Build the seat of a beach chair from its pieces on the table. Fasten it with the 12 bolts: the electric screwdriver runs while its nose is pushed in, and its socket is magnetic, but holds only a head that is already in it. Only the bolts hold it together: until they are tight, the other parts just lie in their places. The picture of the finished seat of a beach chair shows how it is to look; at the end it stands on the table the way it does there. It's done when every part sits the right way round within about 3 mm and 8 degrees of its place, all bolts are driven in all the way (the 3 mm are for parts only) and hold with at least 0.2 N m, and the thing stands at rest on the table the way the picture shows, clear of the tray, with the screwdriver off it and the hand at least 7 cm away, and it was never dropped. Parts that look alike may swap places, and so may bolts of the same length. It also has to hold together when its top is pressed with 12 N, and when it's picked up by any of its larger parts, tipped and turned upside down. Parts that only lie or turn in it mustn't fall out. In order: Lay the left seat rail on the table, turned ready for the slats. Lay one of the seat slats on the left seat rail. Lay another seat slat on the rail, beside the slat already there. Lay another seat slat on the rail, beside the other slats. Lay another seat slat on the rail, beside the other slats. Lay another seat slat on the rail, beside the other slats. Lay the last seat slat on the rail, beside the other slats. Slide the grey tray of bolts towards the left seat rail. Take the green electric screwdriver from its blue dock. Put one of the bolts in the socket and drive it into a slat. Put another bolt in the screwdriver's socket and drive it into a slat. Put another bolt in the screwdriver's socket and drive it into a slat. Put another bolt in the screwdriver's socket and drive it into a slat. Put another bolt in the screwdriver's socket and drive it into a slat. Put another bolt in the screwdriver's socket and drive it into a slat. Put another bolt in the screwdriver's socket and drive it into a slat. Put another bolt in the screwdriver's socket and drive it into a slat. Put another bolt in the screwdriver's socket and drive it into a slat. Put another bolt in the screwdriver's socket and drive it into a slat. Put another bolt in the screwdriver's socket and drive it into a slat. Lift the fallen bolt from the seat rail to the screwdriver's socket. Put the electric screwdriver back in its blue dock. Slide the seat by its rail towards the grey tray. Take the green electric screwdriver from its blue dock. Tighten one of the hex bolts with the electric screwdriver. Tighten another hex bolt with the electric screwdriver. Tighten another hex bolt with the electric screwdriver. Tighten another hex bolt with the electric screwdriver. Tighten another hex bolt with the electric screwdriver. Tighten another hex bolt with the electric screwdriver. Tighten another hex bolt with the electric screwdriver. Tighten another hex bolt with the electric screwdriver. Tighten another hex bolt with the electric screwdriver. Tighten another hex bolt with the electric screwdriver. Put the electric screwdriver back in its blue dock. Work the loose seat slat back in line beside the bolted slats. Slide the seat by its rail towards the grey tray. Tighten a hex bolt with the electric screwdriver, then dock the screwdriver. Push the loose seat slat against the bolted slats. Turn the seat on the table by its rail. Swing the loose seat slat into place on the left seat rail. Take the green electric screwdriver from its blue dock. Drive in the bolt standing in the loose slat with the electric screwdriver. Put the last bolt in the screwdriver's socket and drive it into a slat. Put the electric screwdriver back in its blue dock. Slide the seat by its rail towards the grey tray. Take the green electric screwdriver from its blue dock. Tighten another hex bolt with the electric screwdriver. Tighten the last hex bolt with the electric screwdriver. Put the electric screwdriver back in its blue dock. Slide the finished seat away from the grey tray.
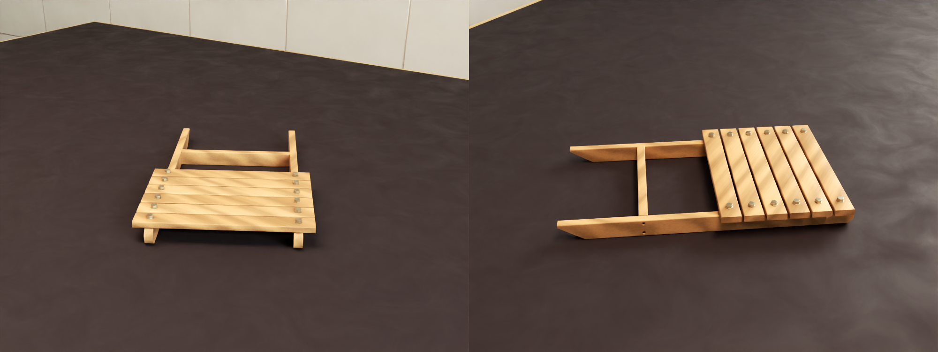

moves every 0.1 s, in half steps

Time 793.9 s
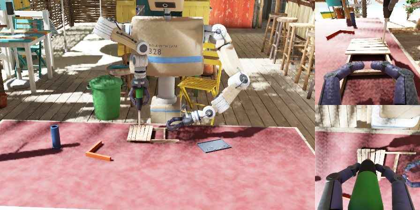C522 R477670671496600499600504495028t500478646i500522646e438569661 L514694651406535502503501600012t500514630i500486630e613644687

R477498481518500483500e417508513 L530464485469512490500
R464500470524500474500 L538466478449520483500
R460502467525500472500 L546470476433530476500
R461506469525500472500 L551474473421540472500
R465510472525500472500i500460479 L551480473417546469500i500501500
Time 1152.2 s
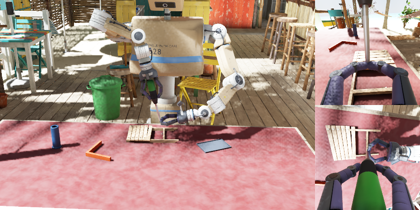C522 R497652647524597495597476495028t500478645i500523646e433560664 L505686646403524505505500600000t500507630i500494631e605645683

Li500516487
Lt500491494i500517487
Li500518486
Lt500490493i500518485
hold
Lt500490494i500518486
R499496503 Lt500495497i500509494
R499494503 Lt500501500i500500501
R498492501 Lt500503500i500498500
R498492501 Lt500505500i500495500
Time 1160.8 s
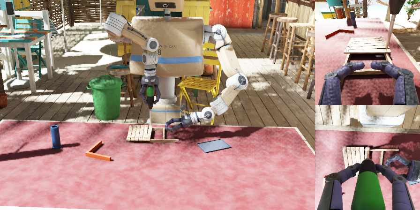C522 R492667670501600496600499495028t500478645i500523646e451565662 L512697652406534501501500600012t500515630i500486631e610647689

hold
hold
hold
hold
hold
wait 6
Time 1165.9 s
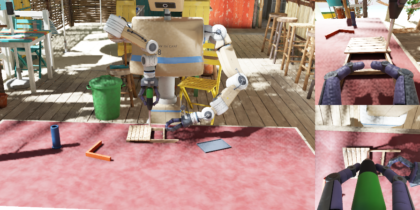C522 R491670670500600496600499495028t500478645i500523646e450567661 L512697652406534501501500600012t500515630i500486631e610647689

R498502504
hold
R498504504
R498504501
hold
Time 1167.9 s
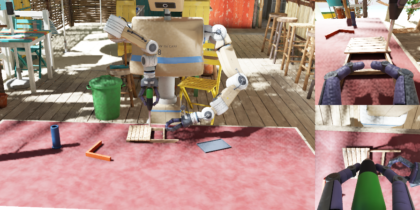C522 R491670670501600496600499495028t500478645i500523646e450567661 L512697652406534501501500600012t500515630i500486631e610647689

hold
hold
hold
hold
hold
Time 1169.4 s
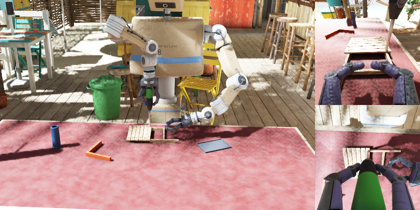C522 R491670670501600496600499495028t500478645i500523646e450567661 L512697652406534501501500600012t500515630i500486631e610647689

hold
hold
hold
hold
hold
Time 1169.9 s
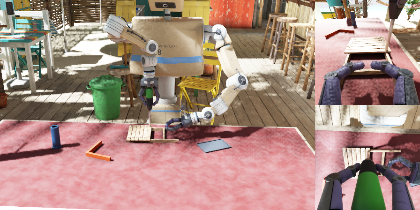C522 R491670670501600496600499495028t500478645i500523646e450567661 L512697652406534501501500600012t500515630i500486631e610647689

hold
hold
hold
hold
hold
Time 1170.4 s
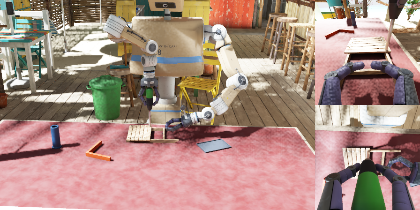C522 R491670670501600496600499495028t500478645i500523646e450567661 L512697652406534501501500600012t500515630i500486631e610647689

hold
hold
hold
hold
hold
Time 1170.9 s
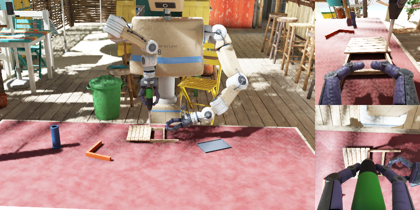C522 R491670670501600496600499495028t500478645i500523646e450567661 L512697652406534501501500600012t500515630i500486631e610647689

hold
hold
hold
hold
hold
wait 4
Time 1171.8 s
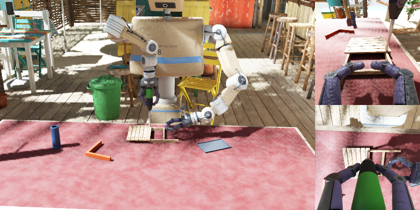C522 R491670670501600496600499495028t500478645i500523646e450567661 L512697652406534501501500600012t500515630i500486631e610647689

hold
hold
hold
hold
hold
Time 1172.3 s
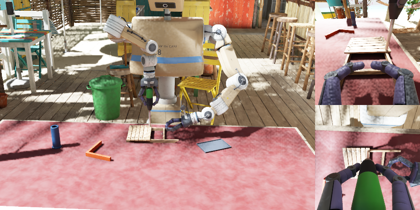C522 R491670670501600496600499495028t500478645i500523646e450567661 L512697652406534501501500600012t500515630i500486631e610647689

hold
hold
hold
hold
hold
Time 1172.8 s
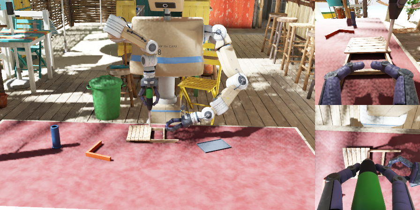C522 R491670670501600496600499495028t500478645i500523646e450567661 L512697652406534501501500600012t500515630i500486631e610647689

hold
hold
hold
hold
hold
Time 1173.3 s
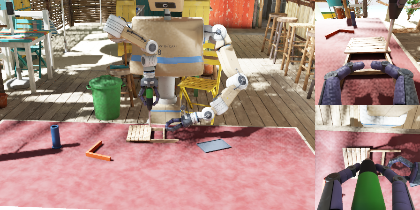C522 R491670670501600496600499495028t500478645i500523646e450567661 L512697652406534501501500600012t500515630i500486631e610647689

hold
hold
hold
hold
hold
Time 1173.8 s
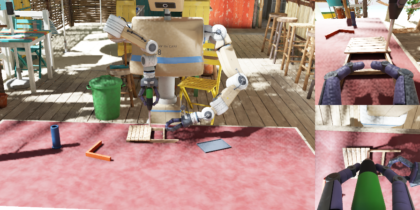C522 R491670670501600496600499495028t500478645i500523646e450567661 L512697652406534501501500600012t500515630i500486631e610647689

hold
hold
hold
hold
hold
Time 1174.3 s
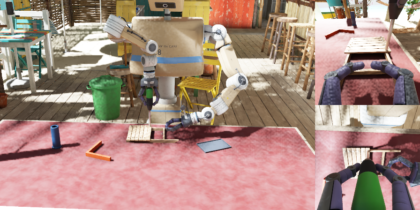C522 R491670670501600496600499495028t500478645i500523646e450567661 L512697652406534501501500600012t500515630i500486631e610647689

hold
hold
hold
hold
hold
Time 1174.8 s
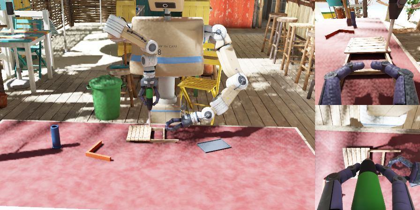C522 R491670670501600496600499495028t500478645i500523646e450567661 L512697652406534501501500600012t500515630i500486631e610647689

hold
hold
hold
hold
hold
hold
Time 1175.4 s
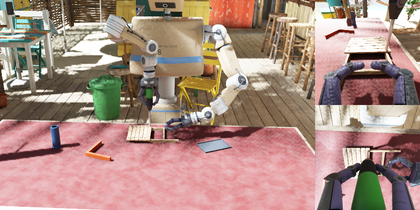C522 R491670670501600496600499495028t500478645i500523646e450567661 L512697652406534501501500600012t500515630i500486631e610647689

hold
hold
hold
hold
hold
hold
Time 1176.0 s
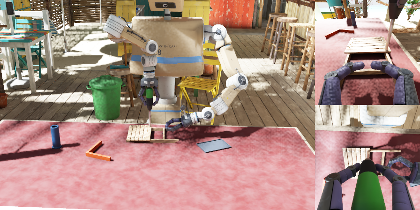C522 R491670670501600496600499495028t500478645i500523646e450567661 L512697652406534501501500600012t500515630i500486631e610647689

hold
hold
hold
hold
hold
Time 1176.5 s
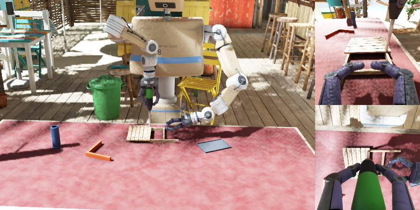C522 R491670670501600496600499495028t500478645i500523646e450567661 L512697652406534501501500600012t500515630i500486631e610647689

hold
hold
hold
hold
hold
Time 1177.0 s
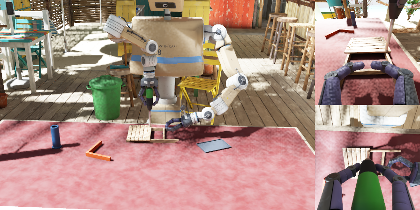C522 R491670670501600496600499495028t500478645i500523646e450567661 L512697652406534501501500600012t500515630i500486631e610647689

hold
hold
hold
hold
hold
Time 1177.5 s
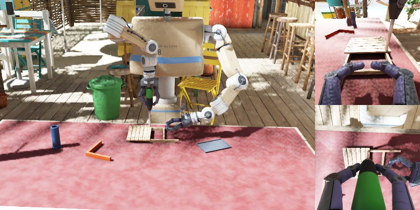C522 R491670670501600496600499495028t500478645i500523646e450567661 L512697652406534501501500600012t500515630i500486631e610647689

hold
hold
hold
hold
hold
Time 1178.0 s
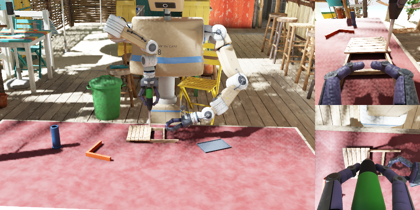C522 R491670670501600496600499495028t500478645i500523646e450567661 L512697652406534501501500600012t500515630i500486631e610647689

hold
hold
hold
hold
hold
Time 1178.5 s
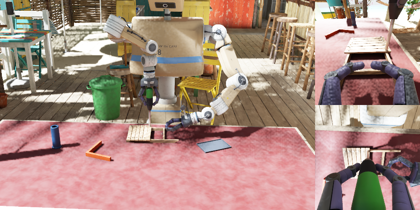C522 R491670670501600496600499495028t500478645i500523646e450567661 L512697652406534501501500600012t500515630i500486631e610647689

hold
hold
hold
hold
hold
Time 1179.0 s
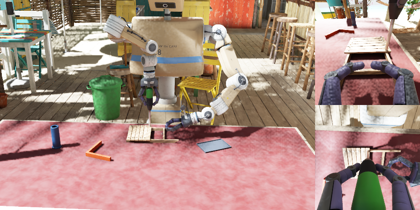C522 R491670670501600496600499495028t500478645i500523646e450567661 L512697652406534501501500600012t500515630i500486631e610647689

hold
hold
hold
hold
hold
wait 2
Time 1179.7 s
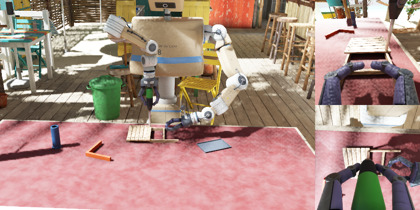C522 R491670670501600496600499495028t500478645i500523646e450567661 L512697652406534501501500600012t500515630i500486631e610647689

hold
hold
hold
hold
hold
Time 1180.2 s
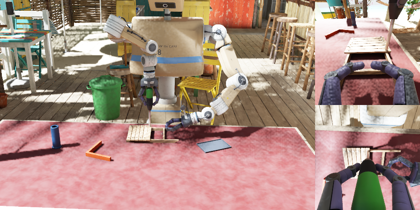C522 R491670670501600496600499495028t500478645i500523646e450567661 L512697652406534501501500600012t500515630i500486631e610647689

hold
hold
hold
hold
hold
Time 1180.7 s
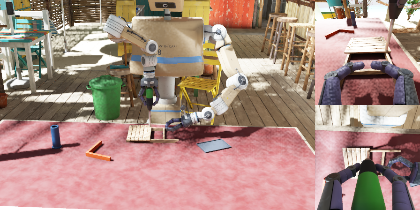C522 R491670670501600496600499495028t500478645i500523646e450567661 L512697652406534501501500600012t500515630i500486631e610647689

hold
hold
hold
hold
hold
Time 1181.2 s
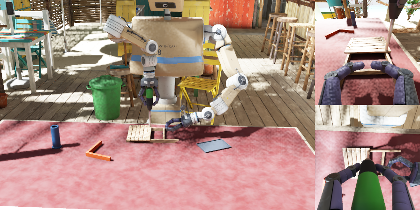C522 R491670670501600496600499495028t500478645i500523646e450567661 L512697652406534501501500600012t500515630i500486631e610647689

hold
hold
hold
hold
hold
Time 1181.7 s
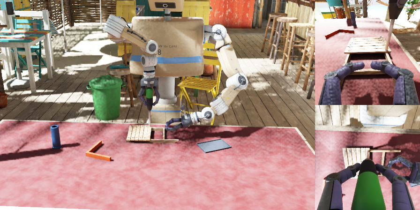C522 R491670670501600496600499495028t500478645i500523646e450567661 L512697652406534501501500600012t500515630i500486631e610647689

hold
hold
hold
hold
hold
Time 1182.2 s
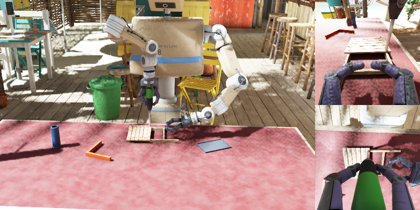C522 R491670670501600496600499495028t500478645i500523646e450567661 L512697652406534501501500600012t500515630i500486631e610647689

hold
hold
hold
hold
hold
hold
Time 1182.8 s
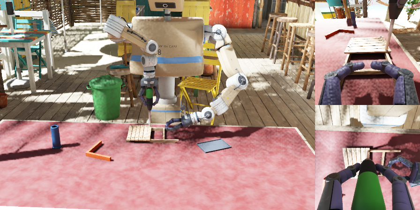C522 R491670670501600496600499495028t500478645i500523646e450567661 L512697652406534501501500600012t500515630i500486631e610647689

hold
hold
hold
hold
hold
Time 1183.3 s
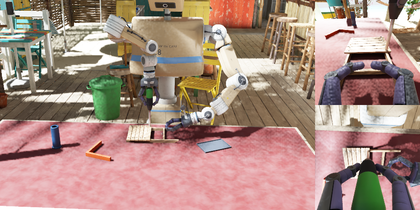C522 R491670670501600496600499495028t500478645i500523646e450567661 L512697652406534501501500600012t500515630i500486631e610647689

hold
hold
hold
hold
hold
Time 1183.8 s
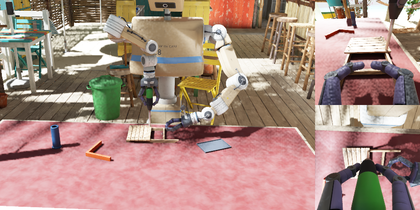C522 R491670670501600496600499495028t500478645i500523646e450567661 L512697652406534501501500600012t500515630i500486631e610647689

hold
hold
hold
hold
hold
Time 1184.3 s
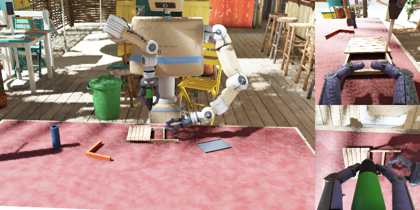C522 R491670670501600496600499495028t500478645i500523646e450567661 L512697652406534501501500600012t500515630i500486631e610647689

hold
hold
hold
hold
hold
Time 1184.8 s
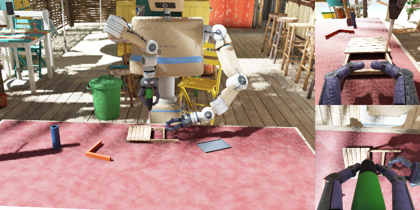C522 R491670670501600496600499495028t500478645i500523646e450567661 L512697652406534501501500600012t500515630i500486631e610647689

hold
hold
hold
hold
hold
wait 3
